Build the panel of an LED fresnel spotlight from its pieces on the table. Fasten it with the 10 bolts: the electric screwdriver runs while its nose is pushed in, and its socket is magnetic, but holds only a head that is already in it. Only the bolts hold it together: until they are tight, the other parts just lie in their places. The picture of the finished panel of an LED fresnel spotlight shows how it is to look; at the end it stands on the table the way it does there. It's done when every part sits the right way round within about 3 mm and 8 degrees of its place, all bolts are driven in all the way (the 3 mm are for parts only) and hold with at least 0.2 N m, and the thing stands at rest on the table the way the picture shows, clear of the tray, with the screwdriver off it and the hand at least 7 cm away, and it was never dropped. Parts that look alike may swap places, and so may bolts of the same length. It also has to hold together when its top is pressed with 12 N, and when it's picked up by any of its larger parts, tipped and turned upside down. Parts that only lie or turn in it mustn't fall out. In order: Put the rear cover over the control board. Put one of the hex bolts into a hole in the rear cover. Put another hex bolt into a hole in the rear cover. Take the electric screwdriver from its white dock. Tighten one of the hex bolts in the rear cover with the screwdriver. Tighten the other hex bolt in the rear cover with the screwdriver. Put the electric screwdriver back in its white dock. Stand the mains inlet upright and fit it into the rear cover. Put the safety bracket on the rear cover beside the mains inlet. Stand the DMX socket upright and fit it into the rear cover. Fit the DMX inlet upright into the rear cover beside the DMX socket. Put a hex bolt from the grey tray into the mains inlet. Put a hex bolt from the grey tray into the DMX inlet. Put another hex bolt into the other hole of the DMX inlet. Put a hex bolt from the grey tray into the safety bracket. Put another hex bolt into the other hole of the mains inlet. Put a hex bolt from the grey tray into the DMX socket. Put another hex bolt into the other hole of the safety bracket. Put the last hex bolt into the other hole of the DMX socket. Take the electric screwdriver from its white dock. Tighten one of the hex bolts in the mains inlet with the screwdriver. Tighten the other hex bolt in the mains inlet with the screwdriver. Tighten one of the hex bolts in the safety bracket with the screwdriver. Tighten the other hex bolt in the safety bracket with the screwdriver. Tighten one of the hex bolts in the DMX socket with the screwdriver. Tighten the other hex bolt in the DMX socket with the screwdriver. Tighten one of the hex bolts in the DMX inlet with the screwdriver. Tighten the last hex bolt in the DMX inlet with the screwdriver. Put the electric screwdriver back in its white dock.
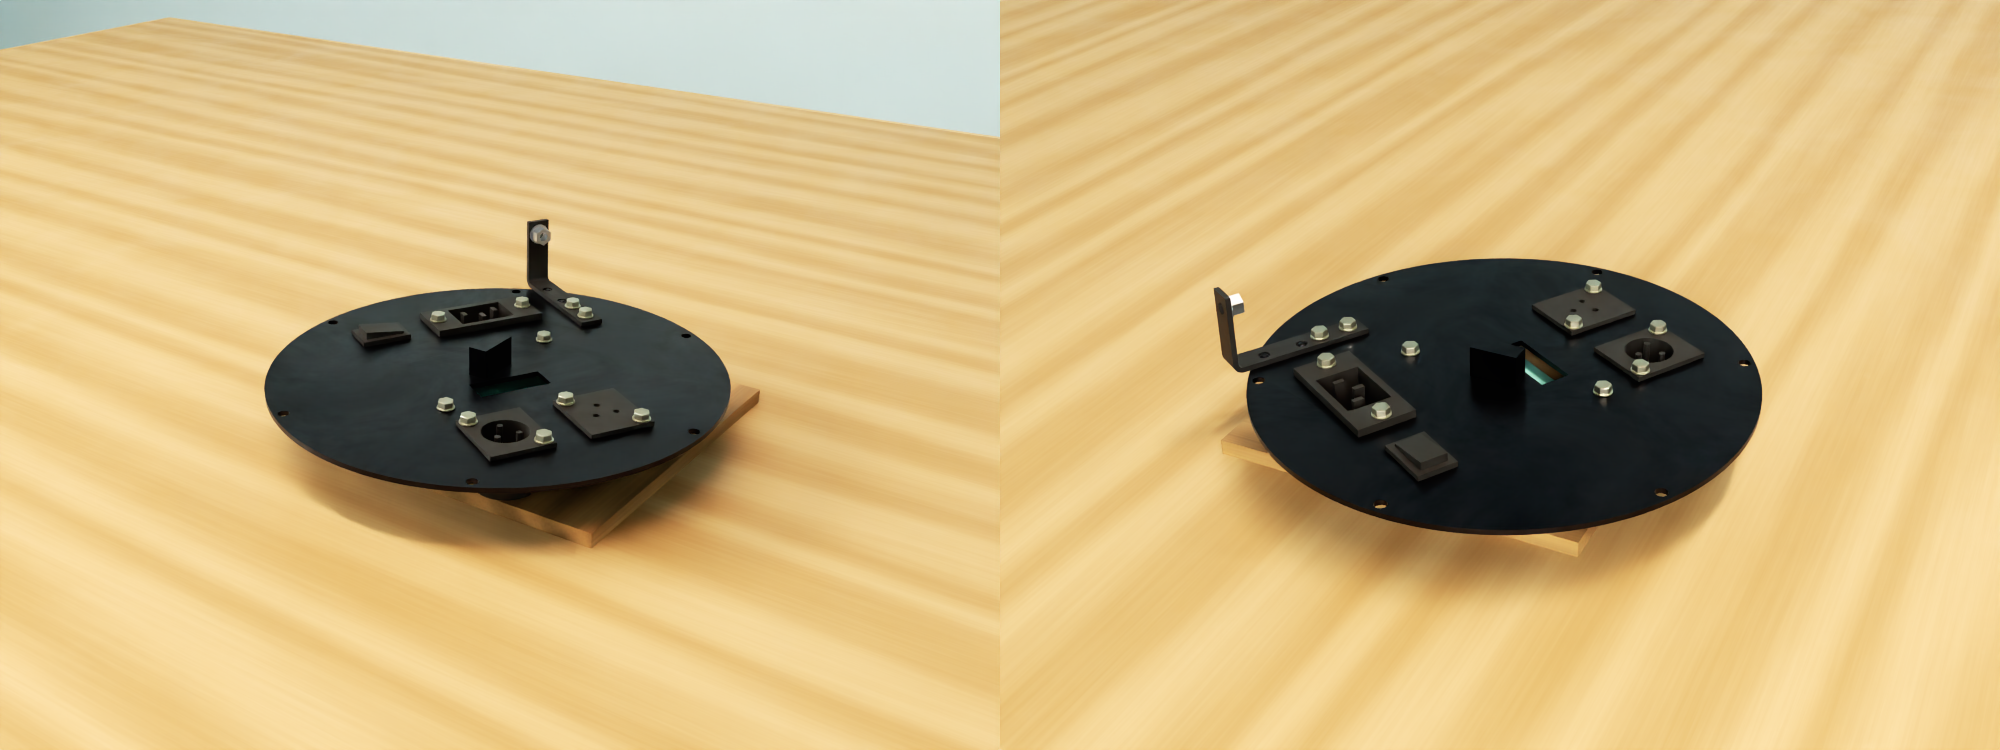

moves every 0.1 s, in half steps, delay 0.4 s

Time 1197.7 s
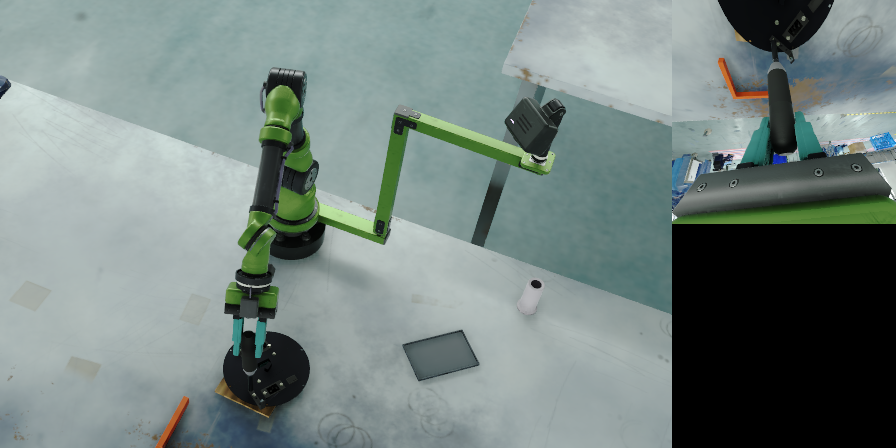C548 R492854476497583444600497491031e503775579

hold
hold
hold
hold
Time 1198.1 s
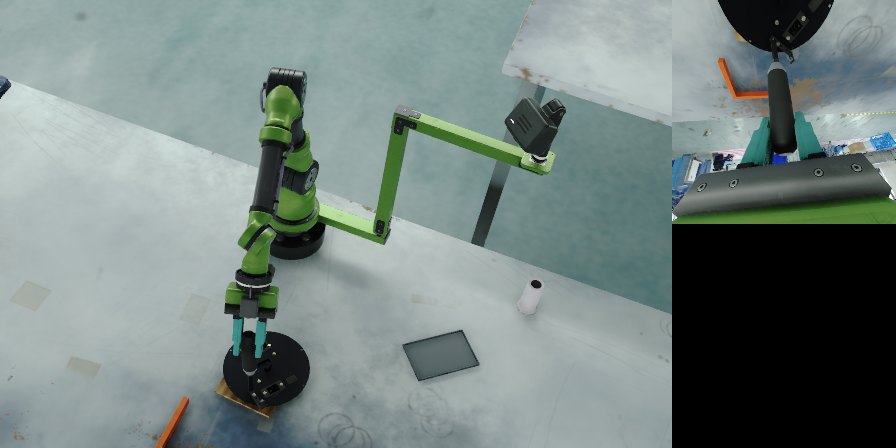C548 R492854476498583444600497491031e503775579

hold
hold
hold
hold
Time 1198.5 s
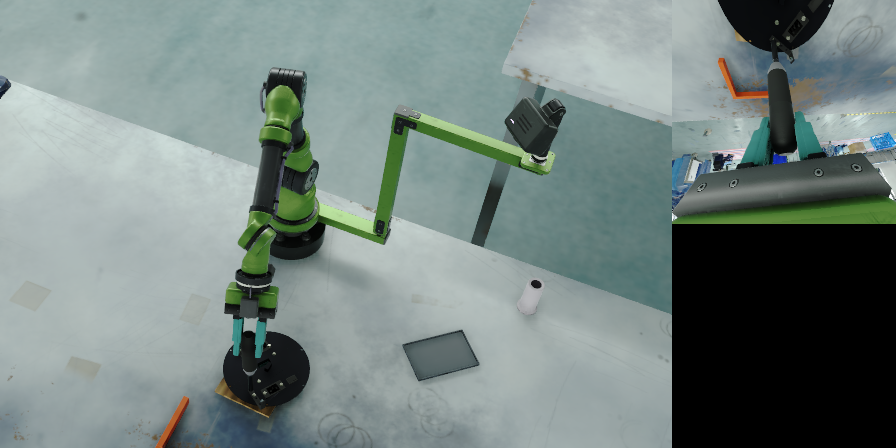C548 R492854476498583444600497491031e503775579

hold
hold
hold
hold
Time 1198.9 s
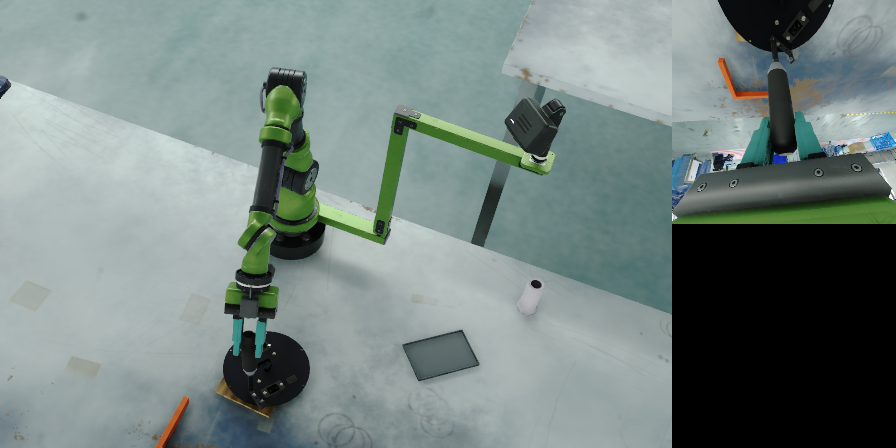C548 R492854476498583444600497491031e503775579

hold
hold
hold
hold
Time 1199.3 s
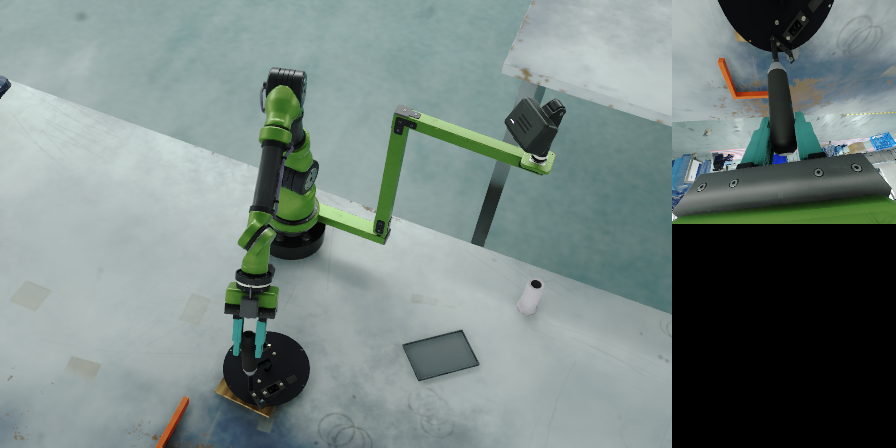C548 R492854476498583444600497491031e503775579

hold
hold
hold
hold
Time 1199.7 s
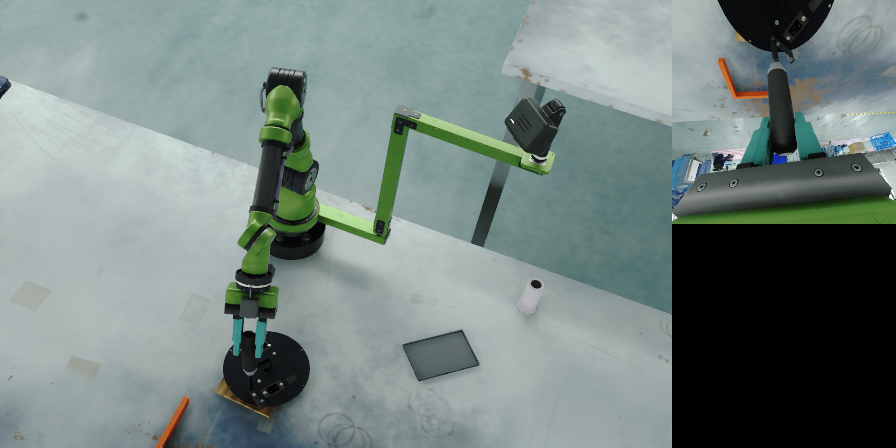C548 R492854476498583444600497491031e503775579

hold
R501506503
R501508503
R501510503
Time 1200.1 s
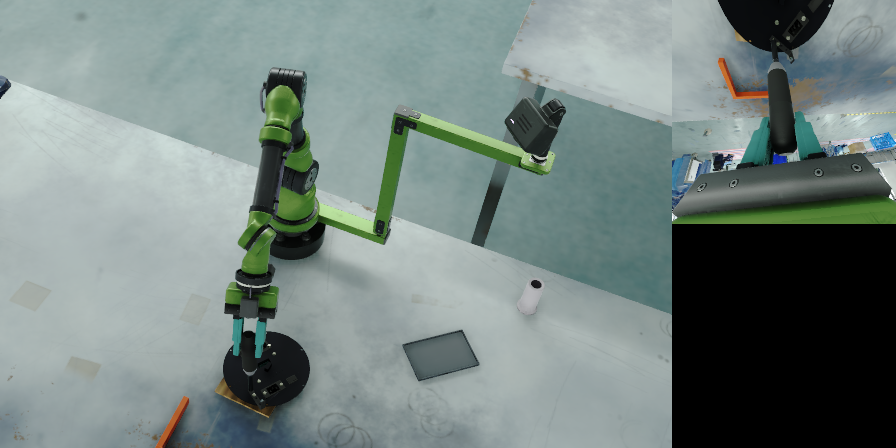C548 R492854476498583444600497491031e503775579

R501510503
R501510503
R499510502
hold
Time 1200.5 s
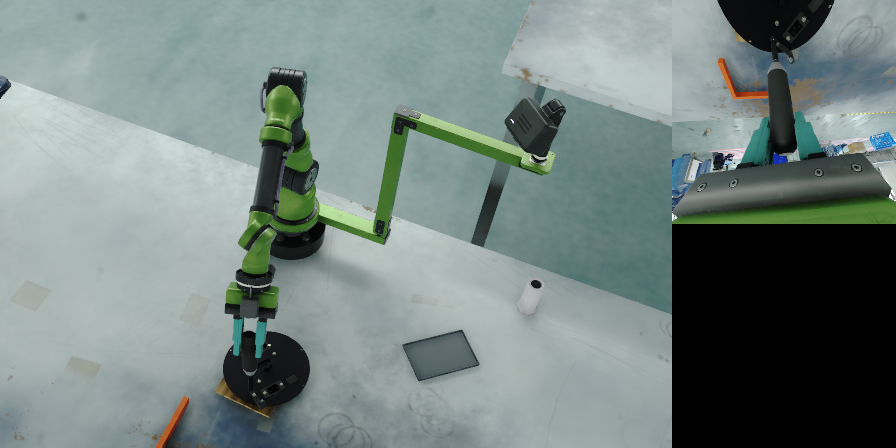C548 R492854477497583444600497491031e503775579

R499508502
hold
R502510501
R503510503501500503500
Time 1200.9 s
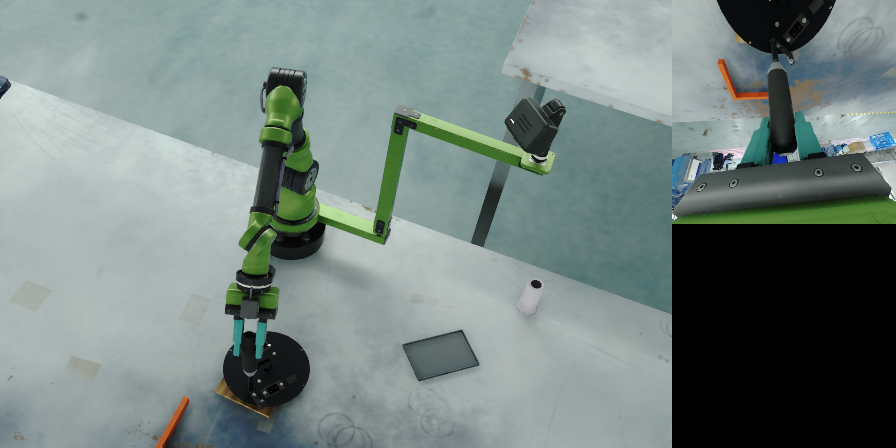C548 R493855477497582443600497491031e503775579

R506508507499500504500
R506508507499500504500
R504508506499500502500
R503510503
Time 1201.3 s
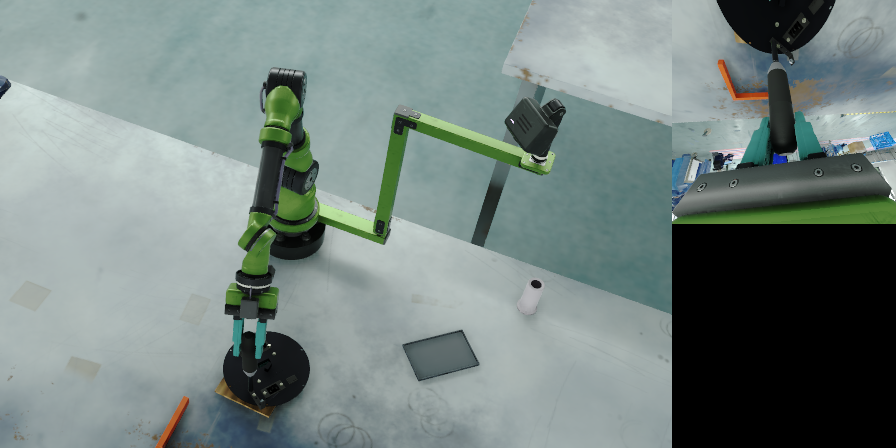C548 R493855477497582443600497491031e503775579

hold
hold
R501510503
hold
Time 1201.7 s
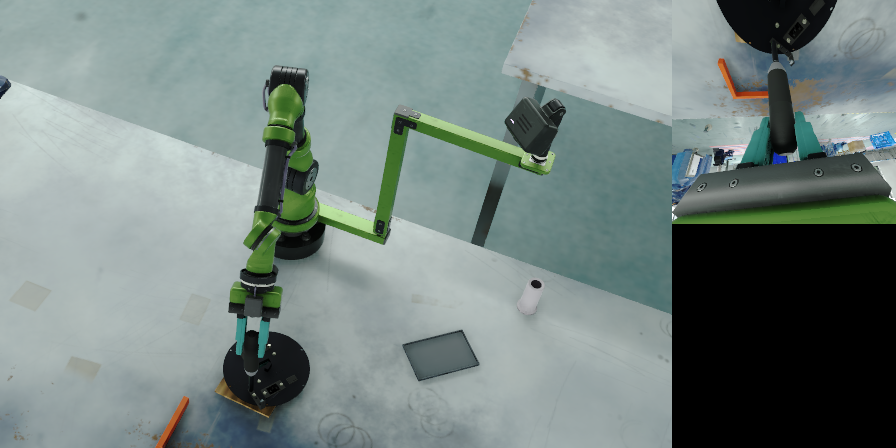C548 R494855478495581442600499491031e504775581

hold
hold
hold
hold
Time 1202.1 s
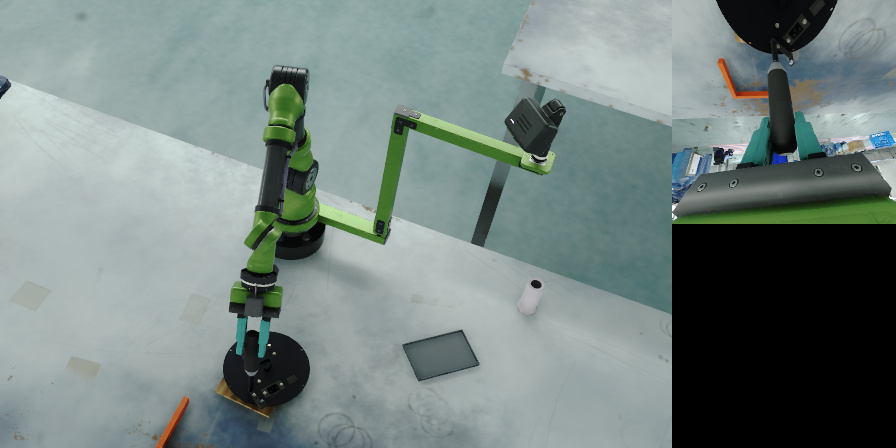C548 R494855478495581442600500492031e504775581

hold
hold
hold
hold
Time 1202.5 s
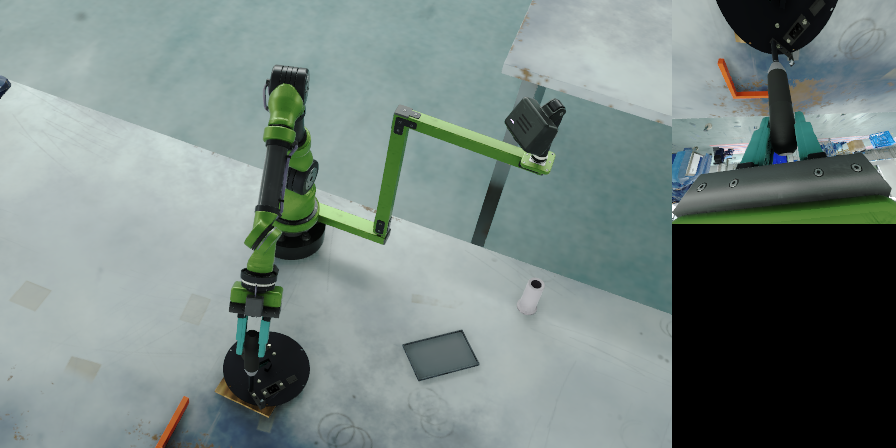C548 R494855478495581441600500491031e504774581

hold
hold
hold
R500510500
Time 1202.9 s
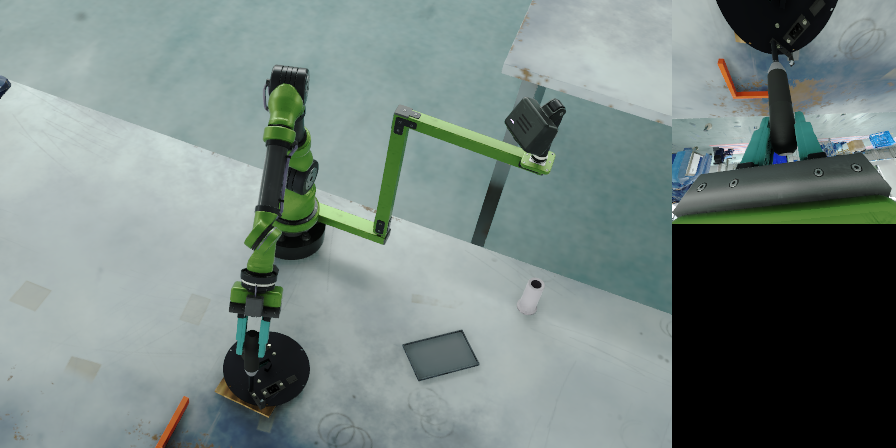C548 R494856478495581441600500492031e504774581

hold
hold
hold
R501510503
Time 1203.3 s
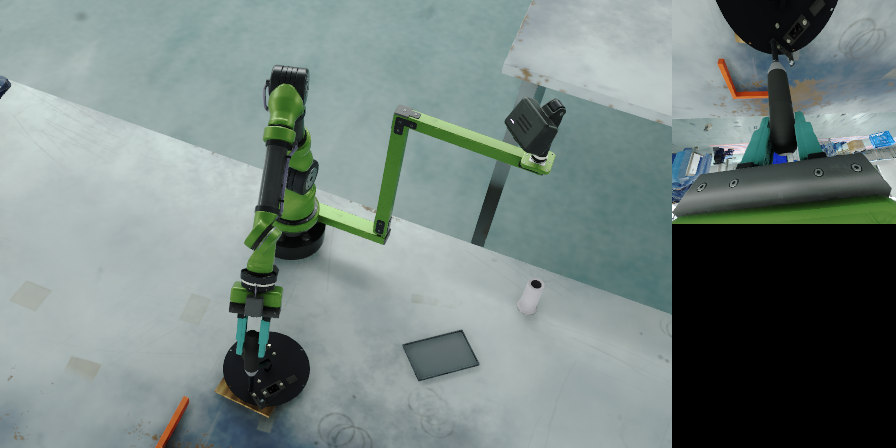C548 R494856478495581441600500491031e504774581

hold
hold
hold
R499510502
